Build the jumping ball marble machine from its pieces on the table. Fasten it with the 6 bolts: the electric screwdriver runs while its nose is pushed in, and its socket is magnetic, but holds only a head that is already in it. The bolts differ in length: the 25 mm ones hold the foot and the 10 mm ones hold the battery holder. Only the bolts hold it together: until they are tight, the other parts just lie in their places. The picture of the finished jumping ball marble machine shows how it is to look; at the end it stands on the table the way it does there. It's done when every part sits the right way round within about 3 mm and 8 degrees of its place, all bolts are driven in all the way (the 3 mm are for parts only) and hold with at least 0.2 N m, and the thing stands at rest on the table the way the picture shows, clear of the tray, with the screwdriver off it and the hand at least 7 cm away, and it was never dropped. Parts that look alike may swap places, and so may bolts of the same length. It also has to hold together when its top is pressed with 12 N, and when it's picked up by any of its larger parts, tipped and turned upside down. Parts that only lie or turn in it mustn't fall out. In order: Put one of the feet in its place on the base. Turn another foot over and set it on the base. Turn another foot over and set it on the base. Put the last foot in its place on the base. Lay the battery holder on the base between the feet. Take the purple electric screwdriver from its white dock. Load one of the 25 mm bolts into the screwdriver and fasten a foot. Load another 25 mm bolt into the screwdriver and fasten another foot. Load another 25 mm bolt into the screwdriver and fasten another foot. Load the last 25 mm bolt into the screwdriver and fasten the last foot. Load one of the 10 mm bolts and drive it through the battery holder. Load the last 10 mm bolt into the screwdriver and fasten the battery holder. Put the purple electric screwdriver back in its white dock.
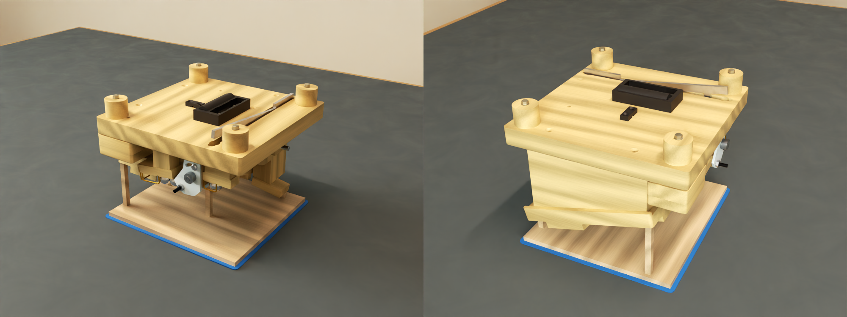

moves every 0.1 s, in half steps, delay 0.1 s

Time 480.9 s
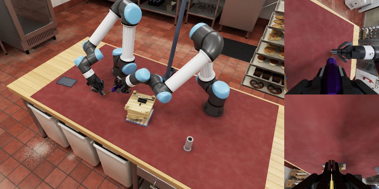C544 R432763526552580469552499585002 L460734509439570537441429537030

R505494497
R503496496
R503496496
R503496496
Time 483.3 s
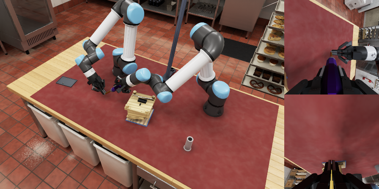C544 R434761525552580469552499585002 L461733509439570538441428537030

hold
hold
R502498498
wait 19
R502500498500500500514
R502500498500500500506
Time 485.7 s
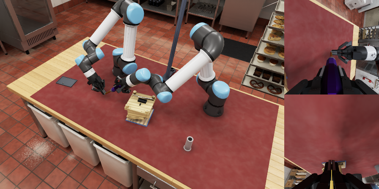C544 R434761525552580469552499585002 L461733509439570538441428537030

hold
hold
R498498500
R488486508 L512486492
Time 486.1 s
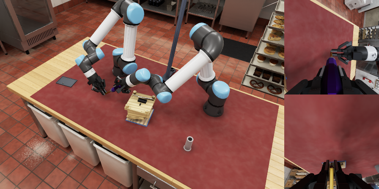C544 R434761525552580469552499585012 L460734509439570537441428537030

R472472517502502500500 L525468485500500500500
R449474531506506501500 L539448479495500493500
R430486544512510502496 L545436476490500486500
R415496551515516505500 L551428479488500479500
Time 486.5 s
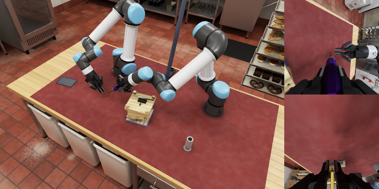C544 R428757529550581469554498584012 L465728506440571537440430538030

R408502554519518506500 L556432482485500475500
R406504553523520508500 L558438487481500472500
R406506553523522508500 L555444490481500470500
R408506556522526510500 L552450496482500468500
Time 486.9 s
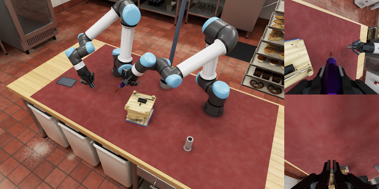C544 R409756540543586474565490575006 L477714502453584528429445544030

R408508556522528510500 L549454497482500468500
R410508554524528513500 L549458497480500468500
R413508552522528512500 L550462495482500468500
R413508552522528514500 L554468494481500470500
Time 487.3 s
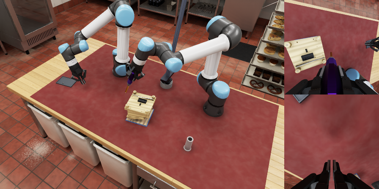C544 R390758551533592480579485559006 L488705502473595516419469550030

R415510549520528514500 L554478492483500472500
R413508548520530514500 L549498491486500477500
R408508554517530516500 L540522493489502482500
R406506553515528515500 L523536496492500486500
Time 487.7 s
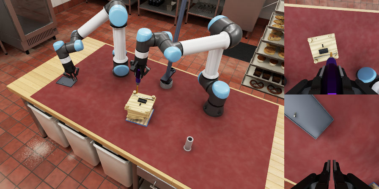C544 R371759562521597488591485539006 L499701500492600504415491552030

R406510553515528515500 L508538500
R409518552513526515500 L502526500
R413528550511524514500
R429546541510520512500 L500498500
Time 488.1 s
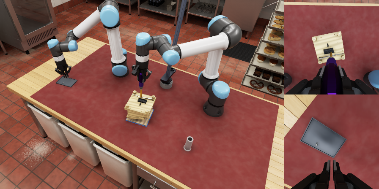C544 R349762575508600496598493516006 L502708500498600501415498552030

R452562525508516512500
R475564512504510509500
R493550505
R500530500
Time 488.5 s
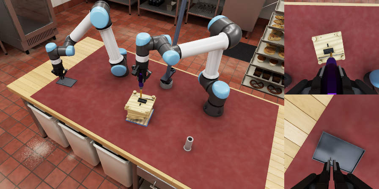C544 R340773579502600500600498506006 L502708500498600501415498552030

hold
R500502500
hold
hold
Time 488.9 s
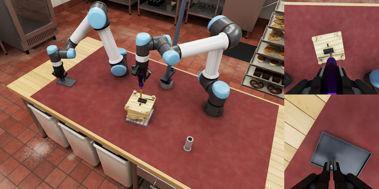C544 R340777580501600500600499506006 L502708500498600501415498552030

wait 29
L500500500
L500506500
L498514498
L498512498
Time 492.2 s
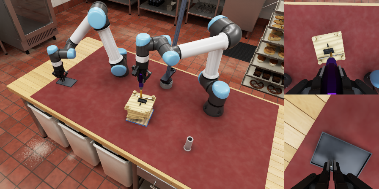C544 R340777580501600500600499506006 L502710500498600501415498552030

hold
hold
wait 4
L500500500
L500502500
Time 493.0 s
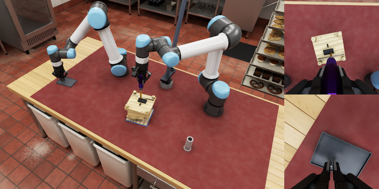C544 R340777580501600500600499506006 L501711499498600501415498552030

L500506500
L500506500
L500506500
L500504500
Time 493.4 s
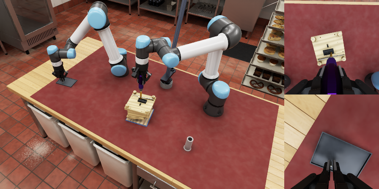C544 R340777580501600500600499506006 L502712499498600501415498552030

L500504500
L500504500
L500506500
L500498500
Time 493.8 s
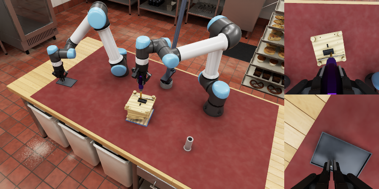C544 R340777580501600500600499506006 L502713499498600501415498552030

hold
hold
hold
hold
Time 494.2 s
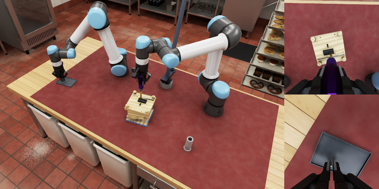C544 R340777580501600500600499506006 L502713499498600501415498552030

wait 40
L500500500
L500506500
L500514500
L500518500
L500512500
hold
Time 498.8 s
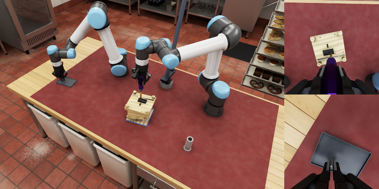C544 R340777580501600500600499506006 L501714499498600501415498552030

L500508500
hold
hold
L500510500
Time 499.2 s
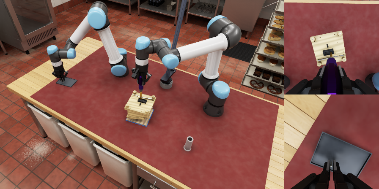C544 R340777580501600500600499506006 L501714499498600501415498552030

hold
hold
hold
hold
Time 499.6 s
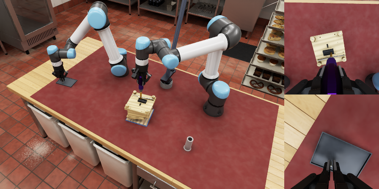C544 R340777580501600500600499506006 L501714499499600501415498552030

hold
hold
L500510500
hold
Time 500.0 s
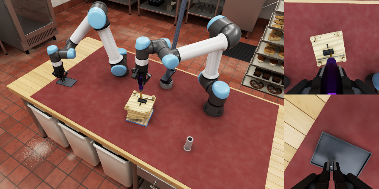C544 R340777580501600500600499506006 L501714499499600501415498552030

hold
hold
hold
hold
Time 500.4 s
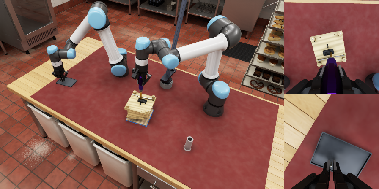C544 R340777580501600500600499506006 L501714499499600501415498552030

hold
hold
hold
hold
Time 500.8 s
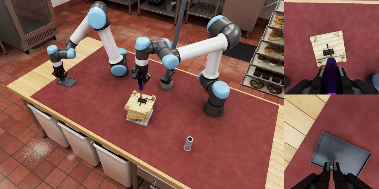C544 R340777580501600500600499506006 L501714499499600501415498552030

R498506500 L500510500
R498510500500502500500
hold
hold
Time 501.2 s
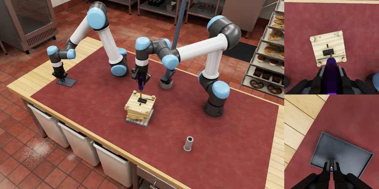C544 R340778580501600500600499505006 L501714499499600501415498552030

hold
hold
L500510500
hold
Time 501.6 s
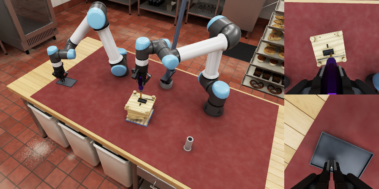C544 R340778580501600500600499505006 L501714499499600501415498552030

hold
R500502500
R500506500
R500506500
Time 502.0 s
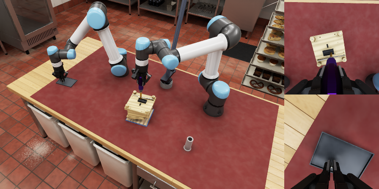C544 R340778580501600500600499505006 L501714499499600501415498552030

R500506500
R500506498 L500510500
R500506498
R500504500
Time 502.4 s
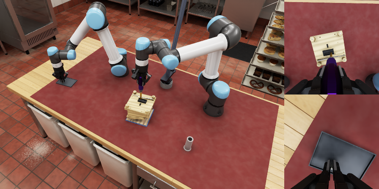C544 R340779579501600500600499505006 L501715500499600501415498552030

R500504500
R500504500
R500504500
R500500500
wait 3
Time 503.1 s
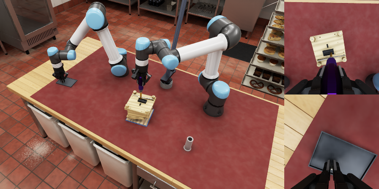C544 R340780579501600500600499505006 L501715500499600501415498552030

hold
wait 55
R500500500500500500494
hold
hold
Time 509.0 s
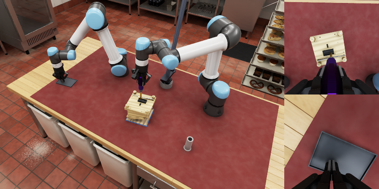C544 R340780579501600500600499505001 L501715500499600501415498552030

hold
L500500500
L498480500
R500494500 L491466502501500504500
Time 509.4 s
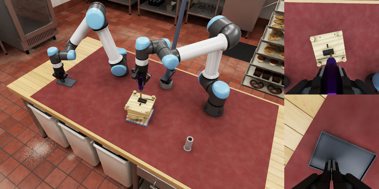C544 R340780579501600500600499505002 L501713499499600501415498552030

R502474498 L481466504504500509500
R511454494498498498500 L472474507506500509500
R532444480497492495500 L468486506508500512500
R555450466496484491500 L466492506508500514500
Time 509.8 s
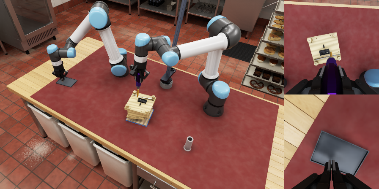C544 R342773578502600499600498506002 L497708501493600505415492552030

R574468455492480488500 L466502506509500516500
R585486451490478486500 L467508504511500516500
R585494449489474486500 L469512504511500518500
R583496451487472485500 L471510505510500520500
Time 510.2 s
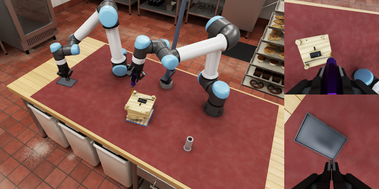C544 R358767569510599495597492522002 L489709502482598512417479551030

R582498453485472485500 L473512505510500520500
R584498455485472485500 L473514503513500519500
R582498457483472484500 L473518503513500519500
R578500456482472486500 L473518503510500520500
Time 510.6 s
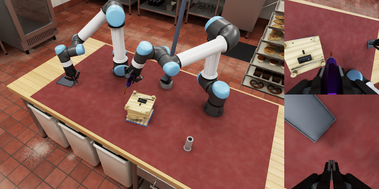C544 R375767559521597488589486543002 L483712502469593520421463549030

R578500454480472486500 L473520503510500520500
R580500452480472486500 L471520503513500519500
R581500450478472488500 L469520504513500519500
R581502450478474488500 L468522506511500518500
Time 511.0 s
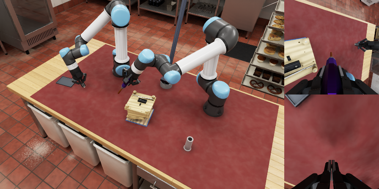C544 R392766549533592480577485562002 L477716503456586527427449545030

R583502451478474488500 L466526508511500518500
R585498451478476490500 L466532510511500518500
R589498452479478492500 L466534510511500516500
R585498451479480492500 L468534508510500514500
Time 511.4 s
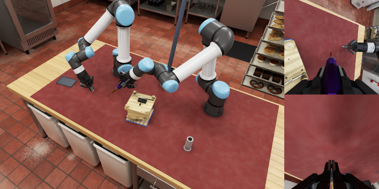C544 R411766539544586474563491577002 L470723505446577533434437541030

R580498454481484492500 L471534511508500514500
R567498460485488495500 L475532512506500511500
R553500469491492496500 L480528510505500507500
R534500480493496497500 L482524511503500505500
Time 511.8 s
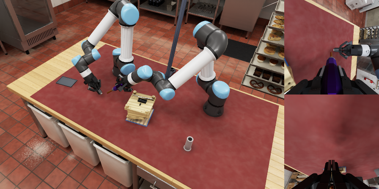C544 R428766529551581470553498585002 L463731508440571537440429538030

R516500491 L486520510
L491516506
L495506503
hold
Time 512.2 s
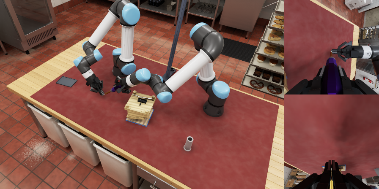C544 R430766528552579468553499585002 L461734509439570537441428537030

hold
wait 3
L500500500502500502500
hold
hold
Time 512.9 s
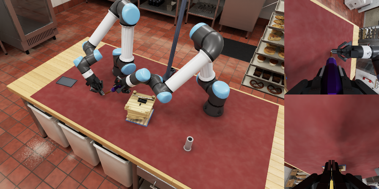C544 R430766528552579468553499585002 L461734509439569538441428537030

hold
hold
hold
hold
hold
hold
hold
L500498500500500500500
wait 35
R502500500
R505496497
R507492493
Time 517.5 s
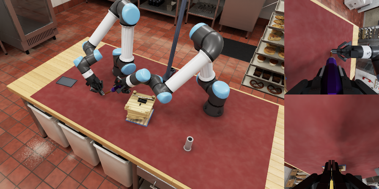C544 R430766528552579468553499585002 L461734509439569538441428537030

R507490493
R507490495500498500500
R507492495
R507494497
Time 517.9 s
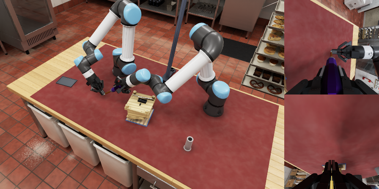C544 R431764527552580469552499585002 L461734509439569538441428537030

R505492497
R505492497
R505496497
R505498497
